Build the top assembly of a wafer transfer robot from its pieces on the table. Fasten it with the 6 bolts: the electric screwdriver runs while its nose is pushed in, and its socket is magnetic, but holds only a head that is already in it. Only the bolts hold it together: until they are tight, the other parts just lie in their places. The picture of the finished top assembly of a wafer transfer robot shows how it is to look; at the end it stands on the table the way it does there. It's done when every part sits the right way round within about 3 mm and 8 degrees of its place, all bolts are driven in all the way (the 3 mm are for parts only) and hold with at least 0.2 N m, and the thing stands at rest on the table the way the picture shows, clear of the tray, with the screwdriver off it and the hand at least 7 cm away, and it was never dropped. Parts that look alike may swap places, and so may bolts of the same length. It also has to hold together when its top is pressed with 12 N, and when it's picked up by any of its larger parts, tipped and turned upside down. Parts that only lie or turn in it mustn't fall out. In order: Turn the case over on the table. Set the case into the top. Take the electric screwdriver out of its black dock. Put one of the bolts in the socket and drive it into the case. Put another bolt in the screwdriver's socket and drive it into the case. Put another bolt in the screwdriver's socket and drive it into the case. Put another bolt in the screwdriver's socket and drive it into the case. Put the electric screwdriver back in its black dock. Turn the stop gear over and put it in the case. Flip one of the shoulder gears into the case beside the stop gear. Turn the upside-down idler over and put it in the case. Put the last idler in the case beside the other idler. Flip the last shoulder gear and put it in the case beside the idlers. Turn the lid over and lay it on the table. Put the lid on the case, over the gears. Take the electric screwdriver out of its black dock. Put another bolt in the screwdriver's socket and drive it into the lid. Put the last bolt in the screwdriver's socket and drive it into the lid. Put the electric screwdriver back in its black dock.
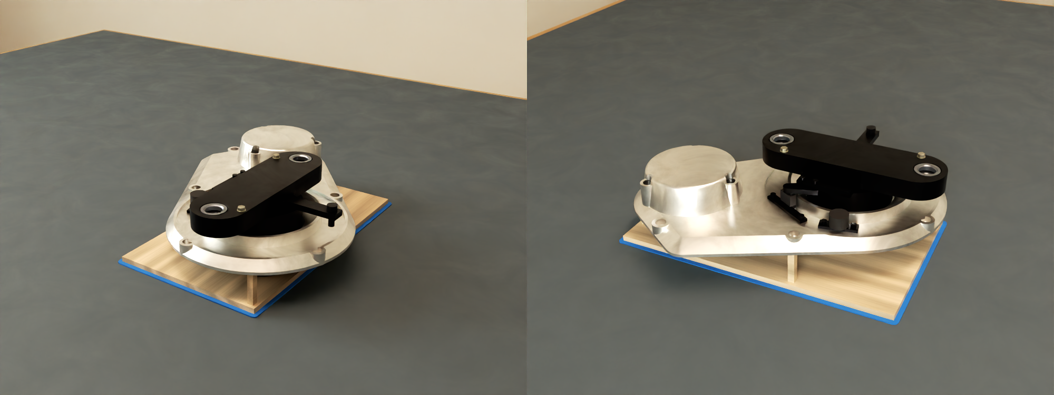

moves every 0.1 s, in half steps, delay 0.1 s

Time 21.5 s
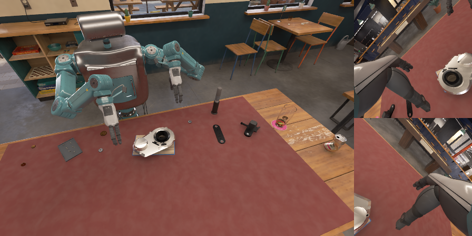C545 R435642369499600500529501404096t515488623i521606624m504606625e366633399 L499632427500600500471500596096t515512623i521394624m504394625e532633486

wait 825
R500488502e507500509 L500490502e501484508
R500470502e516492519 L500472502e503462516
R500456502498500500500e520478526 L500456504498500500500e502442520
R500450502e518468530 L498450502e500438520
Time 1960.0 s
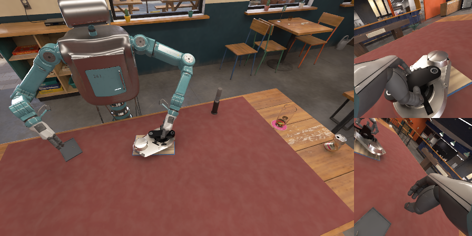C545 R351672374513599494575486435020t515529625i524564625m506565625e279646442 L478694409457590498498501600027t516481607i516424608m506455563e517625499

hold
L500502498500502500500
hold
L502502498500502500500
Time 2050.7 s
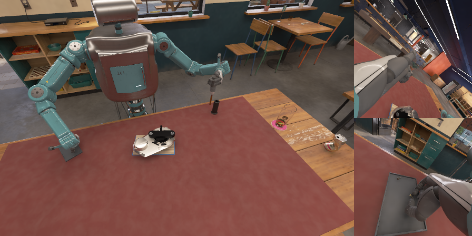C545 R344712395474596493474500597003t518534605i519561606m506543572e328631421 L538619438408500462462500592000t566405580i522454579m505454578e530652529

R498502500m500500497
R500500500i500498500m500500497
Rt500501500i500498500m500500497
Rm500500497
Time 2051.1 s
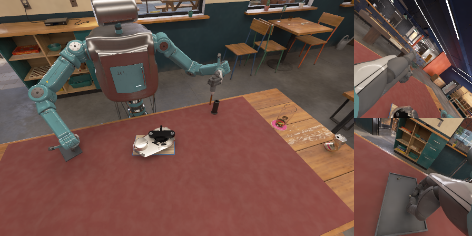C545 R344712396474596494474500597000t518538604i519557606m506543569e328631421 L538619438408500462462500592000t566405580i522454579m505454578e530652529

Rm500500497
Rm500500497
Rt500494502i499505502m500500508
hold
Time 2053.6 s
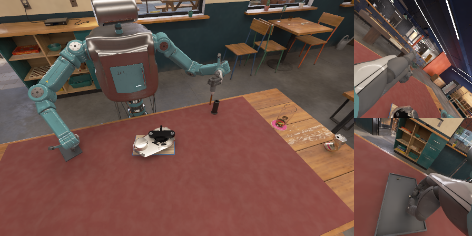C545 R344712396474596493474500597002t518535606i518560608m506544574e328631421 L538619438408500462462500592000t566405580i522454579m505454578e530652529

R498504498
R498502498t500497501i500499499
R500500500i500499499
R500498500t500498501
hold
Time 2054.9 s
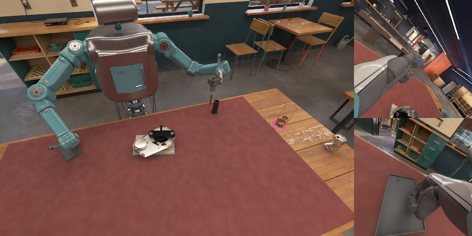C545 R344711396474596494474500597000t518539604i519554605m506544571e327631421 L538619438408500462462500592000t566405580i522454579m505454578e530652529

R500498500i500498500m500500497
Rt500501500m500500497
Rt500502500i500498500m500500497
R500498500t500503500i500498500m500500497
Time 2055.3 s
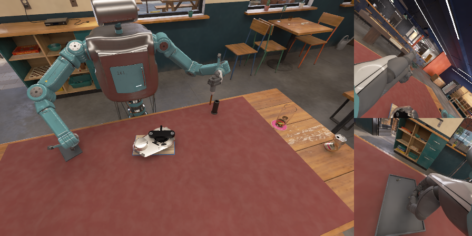C545 R344710395474596494474500597000t518540604i519553606m506544567e327630421 L538619438408500462462500592000t566405580i522454579m505454578e530652529

Rt500503499i500497499m500500497
Rt500503499
Rt500504499m500501498
hold
Ri501497499
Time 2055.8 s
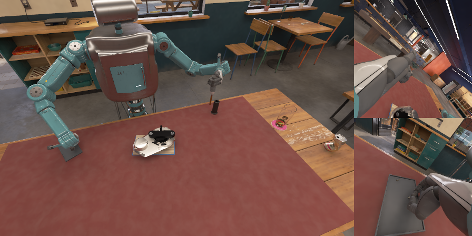C545 R344710395474596494474500597000t518541605i519552606m506545563e327630421 L538619438408500462462500592000t566405580i522454579m505454578e530652529

Ri501496499
Re498538524
hold
Rt500505498i500496498
hold
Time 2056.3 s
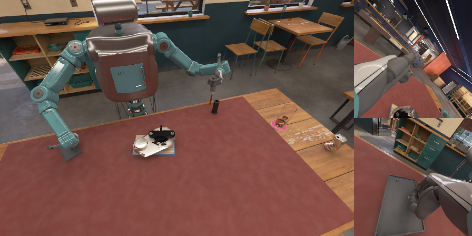C545 R344710396475596494474499597000t518541606i520552607m506545563e327635424 L538619438408500462462500592000t566405580i522454579m505454578e530652529

Rt501505498
R500496500i501495498
R500490500t501505497
R500486500e495484494
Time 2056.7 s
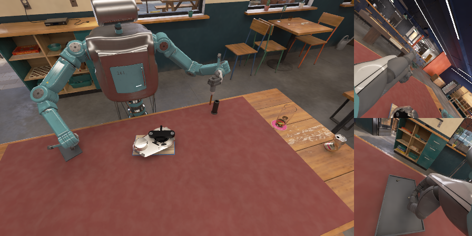C545 R344710395474596494474500597000t518541606i519552607m506545563e327635424 L538619438408500462462500592000t566405580i522454579m505454578e530652529

R498482500
R498476500
R500472502e488480495
R500480502
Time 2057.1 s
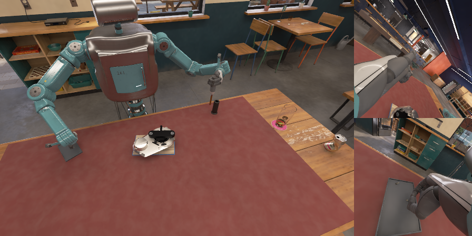C545 R344705395474596493474500597000t518541606i519551607m506545563e325632423 L538619438408500462462500592000t566405580i522454579m505454578e530652529

hold
R500498500
hold
hold
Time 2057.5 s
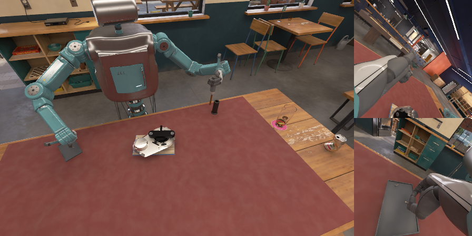C545 R344703396474596493474500597000t518541606i519551607m506545563e324630422 L538619438408500462462500592000t566405580i522454579m505454578e531652529

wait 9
R502494502i501496498m500500501
R508482503t500501499i500500499m500501503e499482494
R514472505t500497500i499504500m500499509
R516468505t500491501i499509500m500500508e497478492
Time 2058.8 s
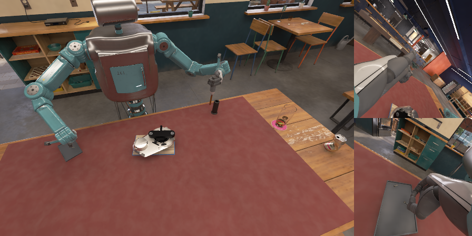C545 R345702396474596494474500597000t518541606i520552607m506545564e324628422 L538619438408500462462500592000t566405580i522454579m505454578e530652529

R512476505502502500500i499508501m500499508
R504488502t500494500m500499504
Rm500500502
Rm500500501
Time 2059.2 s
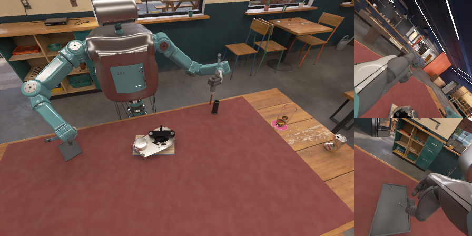C545 R347697397474596494475499597004t518533607i518560608m506544573e323625421 L538619438408500462462500592000t566405580i522454579m505454578e530652529

R500500500
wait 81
R500496500i499501499
R500484500500496500500e494480496
R500472500500492500500t500499501i500501500
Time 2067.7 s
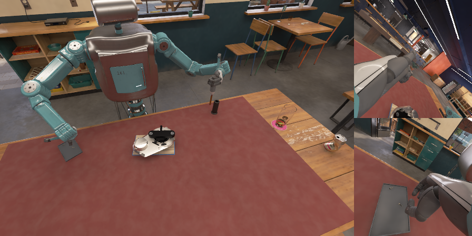C545 R347696397474596494474499597005t517533606i518561608m506544574e323625421 L538619438408500462462500592000t566405580i522454579m505454578e530652529

R500480502500486500500t500499500e494478496
R500498504500482498500
R500516502500484498500
R498526502500490500500
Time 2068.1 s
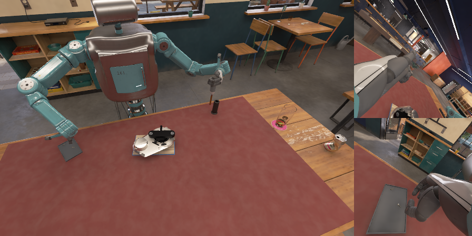C545 R347693397476597491464500593006t517532606i518562608m506544574e322621420 L538619438408500462462500592000t566405580i522454579m505454578e530652529

R500520502
hold
R500500500
hold
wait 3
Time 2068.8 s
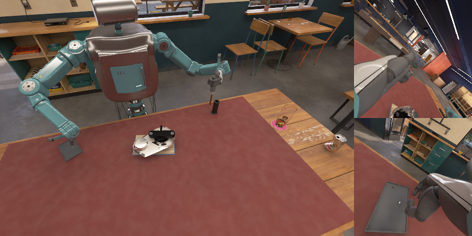C545 R347697397476597491462499592006t517532606i518562608m506544574e323623420 L538619438408500462462500592000t566405580i522454579m505454578e530652529

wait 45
R500502500
R496518498
R492536495
R487550491
R485554489
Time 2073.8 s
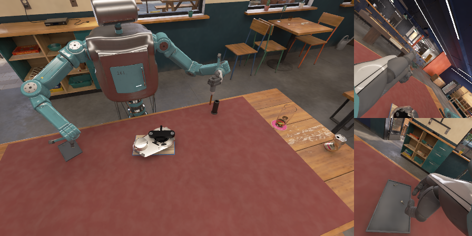C545 R346702397476597491462499592006t517532606i518562608m506544574e324624420 L538619438408500462462500592000t566405580i522454579m505454578e530652529

R491546491
R496534498
hold
R500506500
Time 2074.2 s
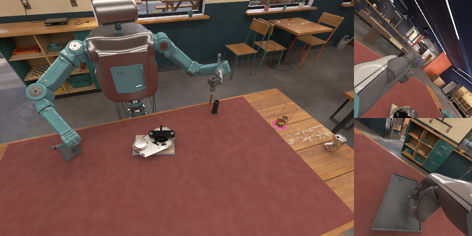C545 R345710395476597491462499592006t517532606i518562608m506544574e327629420 L538619438408500462462500592000t566405580i522454579m505454578e530652529

hold
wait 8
R500502500
R500504500
R500506500
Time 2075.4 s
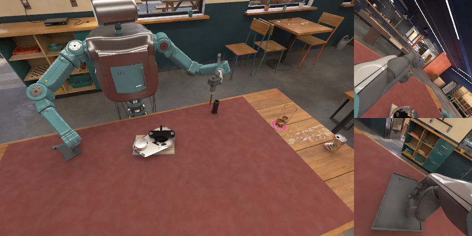C545 R345711395476597491462499592006t517532606i518562608m506544574e328629420 L538619438408500462462500592000t566405580i522454579m505454578e530652529

hold
R498504500t500502501i500498500
R500504500t500502500i500498499m500500499
R500504500t500504498i500496498m500500497
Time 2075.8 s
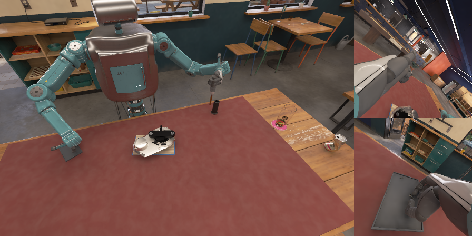C545 R345712395476597491462499592006t517532606i518562608m506544574e328629420 L538619438408500462462500592000t566405580i522454579m505454578e530652529

Rt501505497i501494497
R500504502t500503499i500497499m500500497
Rt500503499i500497499m500500497
Rt500503500i500498500m500500497
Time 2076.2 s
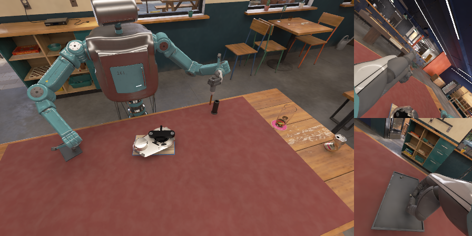C545 R345712395476597491462499592000t518537604i519557606m506544571e328630420 L538619438408500462462500592000t566405580i522454579m505454578e530652529

R500502500m500500497
Rt500502500i500498500m500500497
R500504500i500498500m500500497
Ri500499501m500500497
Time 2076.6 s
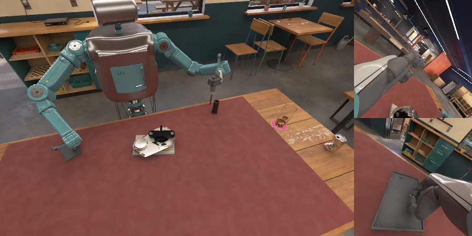C545 R345712395476597491462499592000t518539604i519555605m506544567e328630420 L538619438408500462462500592000t566405580i522454579m505454578e530652529

Rt500500501i500500501m500501498
hold
hold
Rt500501500i500499500m500500501
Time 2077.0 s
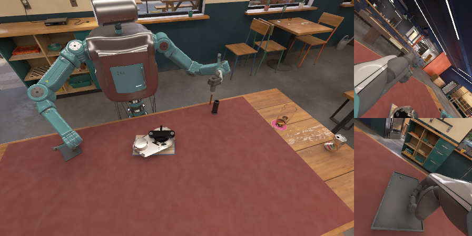C545 R345712395476597491462499592000t518540604i519554606m506544564e328630420 L538619438408500462462500592000t566405580i522454579m505454578e530652529

R498502500t500503500i500498500m500500499
hold
R498504500t500503499i500497499
Rt500503499
Ri501496499
hold
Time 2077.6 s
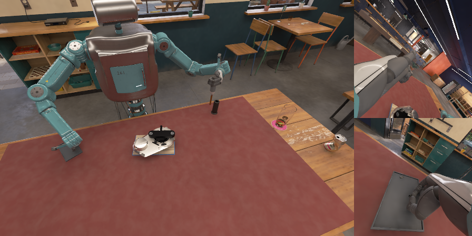C545 R345712395476597491462499592000t518540605i519554606m507545563e328630420 L538619438408500462462500592000t566405580i522454579m505454578e530652529

Rm500501499
hold
Re497548530
hold
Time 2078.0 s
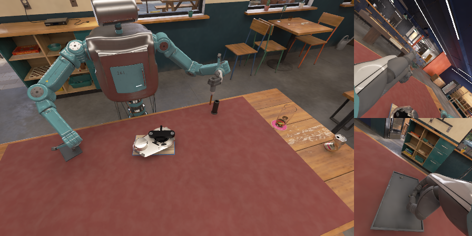C545 R345712395476597490461499592000t518540605i520553607m506545563e328630420 L538619438408500462462500592000t566405580i522454579m505454578e530652529

Rt500504498
hold
hold
R498502500
R498498500
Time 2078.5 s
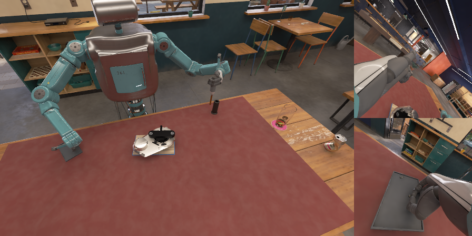C545 R345712395476597491462499592000t518540605i520553607m506546563e328635424 L538619438408500462462500592000t566405580i522454579m505454578e530651529

R498492500
R500484500t500505498i500496498
R500476498e493482493
R498472498e491472489
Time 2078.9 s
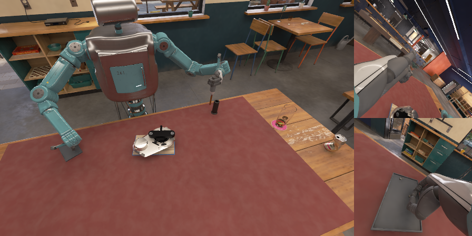C545 R345710395476597491462499592000t518540605i519553607m506546563e327635424 L538619438408500462462500592000t566405580i522454579m505454578e530651529

R498478500
R500488500
hold
hold
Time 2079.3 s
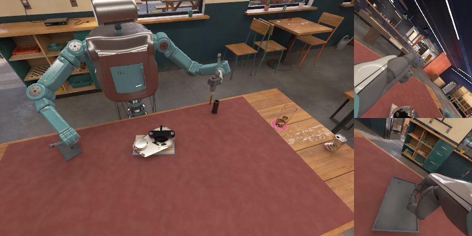C545 R345706395476597491462500592000t518540605i519553607m507546563e325631422 L538619438408500462462500592000t566405580i522454579m505454578e530651529

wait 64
Rt501504498
hold
hold
hold
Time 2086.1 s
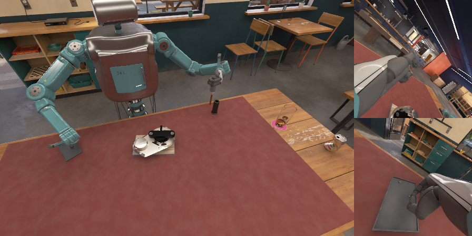C545 R345706395476597491462499592000t518540605i519553607m507546563e325631422 L538619438408500462462500592000t566405580i522454579m505454578e530651529

hold
hold
hold
hold
hold
hold
hold
hold
hold
hold
hold
hold
hold
hold
hold
hold
hold
hold
hold
hold
hold
hold
hold
hold
hold
hold
hold
hold
hold
hold
hold
hold
hold
hold
hold
hold
hold
hold
hold
hold
hold
hold
hold
hold
hold
hold
hold
hold
hold
hold
hold
hold
hold
hold
hold
hold
hold
hold
hold
hold
hold
hold
hold
hold
hold
hold
hold
hold
hold
hold
hold
hold
hold
hold
hold
hold
hold
hold
hold
hold
hold
hold
hold
hold
hold
hold
hold
hold
hold
hold
hold
hold
hold
hold
hold
hold
Ri501495497
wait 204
R502496500498498500500 L496498500
R506488503496494500500e492486497 L488498497
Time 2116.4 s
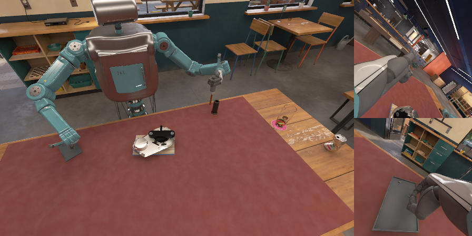C545 R345706395476597491462499592000t518540605i519553607m507546563e325631422 L538619438408500462462500592000t566405580i522454579m505454578e530651529

R512480503490490499500 L478496494
R516478503484484497500e480474500 L467494491
R520480506480478494500 L457494486500502500500
R522480506478474494500 L447492481i500501495
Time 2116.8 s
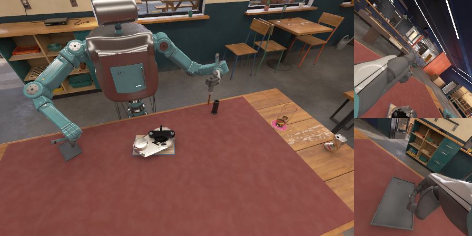C545 R347703395478596482455506589000t518540605i519553607m507546563e323627422 L533619437407500462462500593000t566405580i522454579m505454578e529652529

R524480506476472494500 L440488479500502500500
R524482506474472494500 L433488480
R526484504474472494500 L429488482500502498500
R526484506474472494500 L431488482502502500500m500500495
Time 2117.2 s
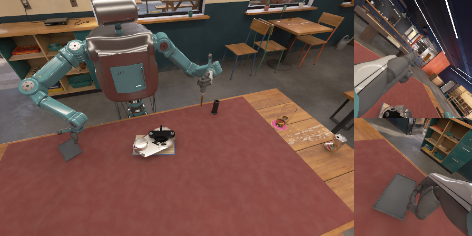C545 R352698395488592462439523576000t518540605i519553607m507546563e318624424 L521617433407499464464500593000t566405580i522454579m505454578e528654529

R526486506474472496500 L433488480502504500500
R526488504474472496500 L433488480
R526488500474472494500 L431488480
R526488500472472494500 L430490478500502500500
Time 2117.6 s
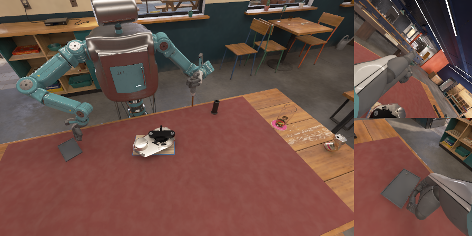C545 R358695396501583444426538555000t518540605i519553607m507546563e315623426 L507614429406499466466499594000t566405580i522454579m505455578e527655528

R526490502472472494500 L430490478
R526490502474472494500 L432490478500502500500
R524490502474472494500 L432490478500502500500
R526490502474470494500 L431490480500502500500
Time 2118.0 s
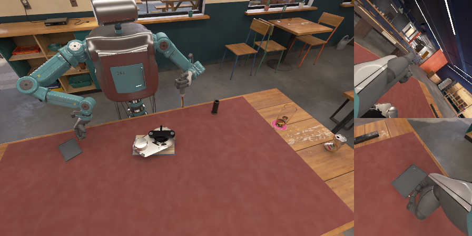C545 R364692395517570431419550531000t518540605i519553607m507546563e313624428 L492612424406498467467499594000t566405580i522454579m505455578e529654524

R526490502474470494500 L431490480
R528490502474472494500 L431488480500502498500
R526490500472472494500 L431488480m501500495
R528492502472472494500 L433488480502502500500
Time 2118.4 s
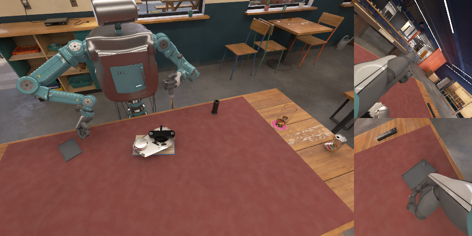C545 R371689395536555425418557503000t518540605i519553607m507546563e311625431 L477610420405498469469499595000t566405580i522454579m505455578e529655515

R526492502472472494500 L433488480502502500500
R526490500474472494500 L434488478
R526490498474472496500 L432490478500502500500
R528490498474472496500 L430490478500504500500
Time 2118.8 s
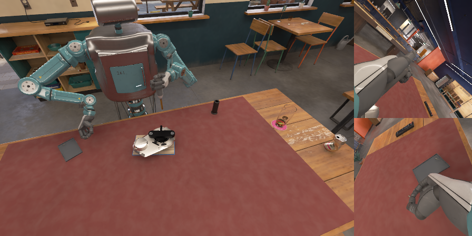C545 R377687395553539425423558475000t518540605i519553607m507546563e310626433 L462608415404498470471498596000t566405580i522455579m505455578e522659502

R528492500474470494500 L430488478
R526492498472470494500 L432488478500502498500
R526492498472472494500 L434490478
R528492498474472494500 L434488478502502500500
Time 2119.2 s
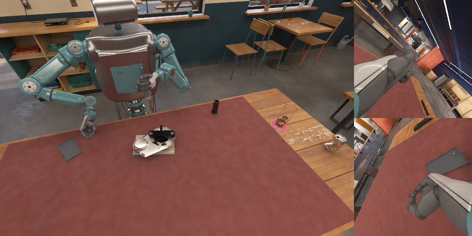C545 R384684395570522432433554449000t518540605i519553607m507546563e309627435 L447606410404497473473499596000t566405580i522455579m505455578e511662490

R528492498474472494500 L433486480
R528492498474470494500 L431488480500502500500e468488453
R528492498474470494500 L429488480500504498500e488478451
R528490496472472494500 L432488478e492472449
